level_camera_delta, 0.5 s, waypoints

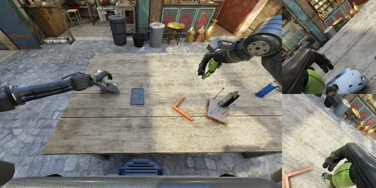R 279 289 355, 0 100 0, 0 0 100, 8, tips 15 35 124, 24 58 125, 6 59 125, -10 41 66, -21 39 59. L -217 458 491, 11 92 36, -28 38 -88, 36, tips 15 -21 124, 23 -72 126, 6 -72 125, -10 -41 66, -21 -39 60. Base. Head 0 50. Camera 568, 0 77 64, 100 0 0

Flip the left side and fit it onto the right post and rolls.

R500500500500500500501t500500500i500500500m500500501r500500500l500500500 L496512504491499500499t500499500r500500500l500500499 B500500500
